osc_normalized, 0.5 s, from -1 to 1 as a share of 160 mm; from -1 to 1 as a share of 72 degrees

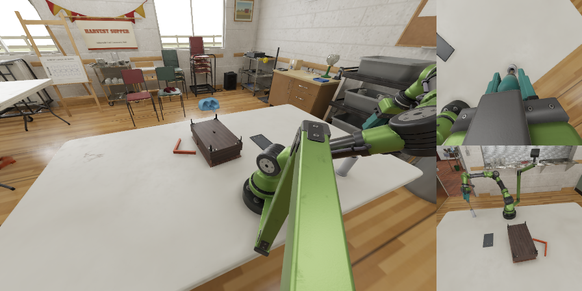R -334 -306 263, 8 -36 -93, -98 -21 0, 39. Camera 16 421 561, 33 -73 -60, -91 -41 0

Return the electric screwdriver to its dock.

[0.001, -0.011, -0.358, 0.000, 0.000, 0.000, 0.39]
